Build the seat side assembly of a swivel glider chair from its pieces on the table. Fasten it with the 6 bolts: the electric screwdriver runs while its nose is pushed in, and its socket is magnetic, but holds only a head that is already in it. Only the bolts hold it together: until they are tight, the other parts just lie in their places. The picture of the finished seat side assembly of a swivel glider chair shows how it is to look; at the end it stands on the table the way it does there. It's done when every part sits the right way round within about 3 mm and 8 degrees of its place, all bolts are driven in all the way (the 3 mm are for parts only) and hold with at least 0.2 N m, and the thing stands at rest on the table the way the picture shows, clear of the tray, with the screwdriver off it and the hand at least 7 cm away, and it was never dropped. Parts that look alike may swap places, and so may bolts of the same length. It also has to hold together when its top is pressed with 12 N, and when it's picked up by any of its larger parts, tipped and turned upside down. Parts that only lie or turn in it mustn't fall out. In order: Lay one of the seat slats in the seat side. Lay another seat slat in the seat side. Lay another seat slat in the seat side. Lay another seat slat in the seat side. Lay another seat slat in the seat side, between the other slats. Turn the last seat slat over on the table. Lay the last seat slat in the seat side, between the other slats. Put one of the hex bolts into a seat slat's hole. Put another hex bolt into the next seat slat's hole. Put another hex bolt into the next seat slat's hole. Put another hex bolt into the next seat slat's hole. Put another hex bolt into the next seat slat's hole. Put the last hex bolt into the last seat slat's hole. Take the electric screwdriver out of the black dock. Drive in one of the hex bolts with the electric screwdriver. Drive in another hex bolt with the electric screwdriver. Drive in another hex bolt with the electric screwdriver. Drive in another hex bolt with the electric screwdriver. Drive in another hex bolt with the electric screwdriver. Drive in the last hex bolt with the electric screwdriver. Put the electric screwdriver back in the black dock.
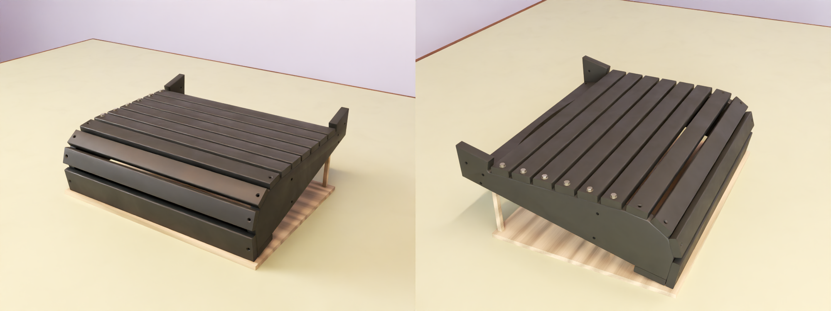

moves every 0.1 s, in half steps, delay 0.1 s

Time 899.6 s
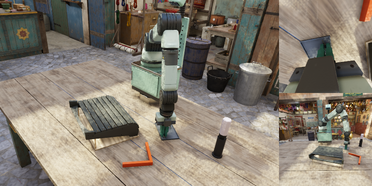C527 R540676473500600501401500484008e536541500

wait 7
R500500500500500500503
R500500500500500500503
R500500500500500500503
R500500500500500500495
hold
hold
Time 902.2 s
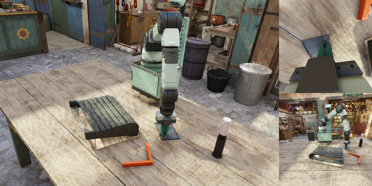C527 R541674473500600500401500489006e536539500

R506498506500560500500
R508500506500572500500
R510500505500578500500
R510500505500580500500
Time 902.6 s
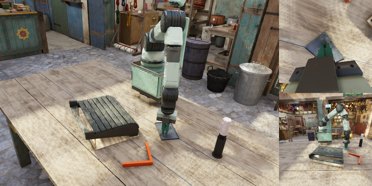C527 R542673474500600500406500535006e540538502

R510500505500580500500
R508500506500578500500
R508500508500582500500
R510500507500580500500
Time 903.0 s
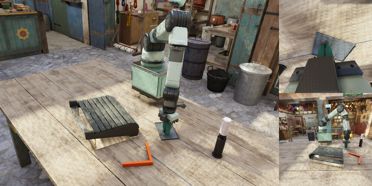C527 R544673475500600500443500582006e546538503

R510500505500580500500
R508500506500578500500
R508500506500578500500
R508500506500580500500
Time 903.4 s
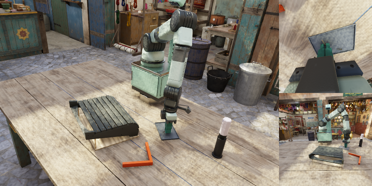C527 R546673476500600500500500600006e553538505

R508500506500572500500
R508500506500562500500
R506504504500548500500
R502510502500530500500
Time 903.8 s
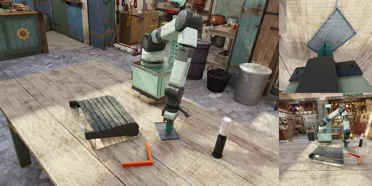C527 R548673477500600499549500587006e559539507

R502512502500516500500
R502510500500506500500
R502508500
R500506500
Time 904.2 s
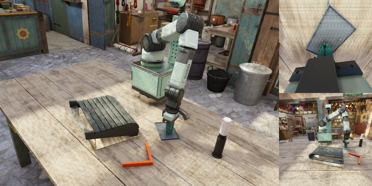C527 R548676477500600499559500581006e561541506

R500504500500500500508
hold
hold
hold
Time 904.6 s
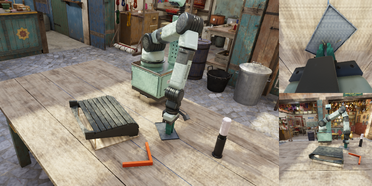C527 R549676477500600499559500581014e561542506

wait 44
R500496500500500500514
R500482500500496500500
R502466500500486500500
R502462500500466500500
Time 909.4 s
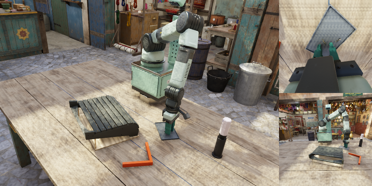C527 R549674477500600499557500582028e561540506

R502468500500446500500
R502476500500428500500
R502486502500416500500
R502496502500410500500
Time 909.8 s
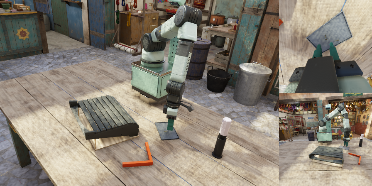C527 R549667477501600499515501599028e558534509

R504500502500410500500
R502500502500410500500
R502500502500410500500
R504500504502410498500
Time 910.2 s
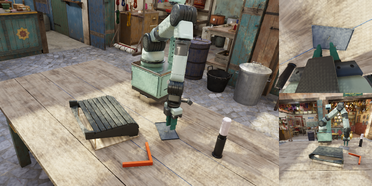C527 R550667478501600500450501586028e552532508

R504500504506410496500
R502500506510412495500
R502500508516412493500
R503500510524416495500
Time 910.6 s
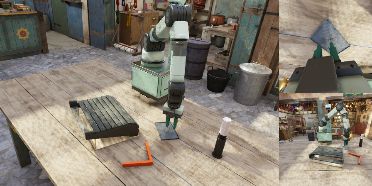C527 R550667479502600506406500535028e546532506

R500498508532414498500
R499498510538416504500
R495498512541422510500
R493498510541422516500e553550487
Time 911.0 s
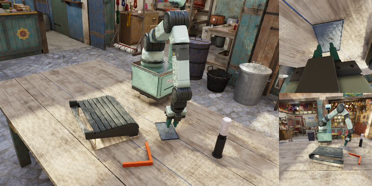C527 R550667481491595529404499473028e544538502

R490496507539422522500
R490494503536422528500
R488494499530420534500
R488494497524422539500
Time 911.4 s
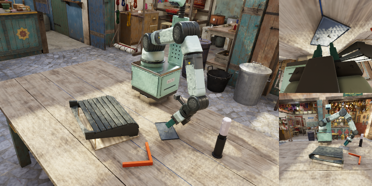C527 R548665482454580539436500423028e557549501

R488494495520424545500
R490494493515432547500
R493498490509440550500
R496508492502454544500
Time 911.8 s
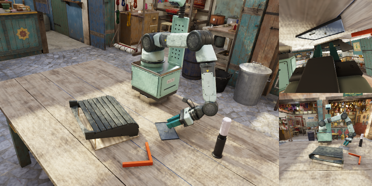C527 R545664481417554513485500401028e576559507

R498516494500466536500
R498522496499480522500
R498522498
R500514500
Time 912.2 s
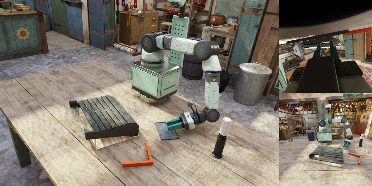C527 R545668479406534494506500400028e589572513

R500506500500500500500
hold
hold
hold
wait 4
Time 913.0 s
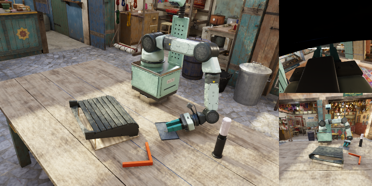C527 R545669479406534494506500400028e589574513

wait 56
R500490500500500496500
R500476502502500492500
R500476502501504480500
R498484500502510464500
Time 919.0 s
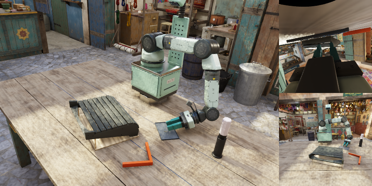C527 R545666480408538494506500400028e588570513

R498494502501514448500
R498502504500516434500
R500506502498518424500
R504510502496520420500
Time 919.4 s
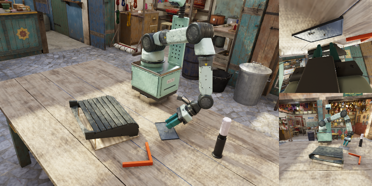C527 R544665480431572503496500400028e575551509

R506512500494518422500
R506514498492516428500
R504516496491514438500
R506516496491512452500
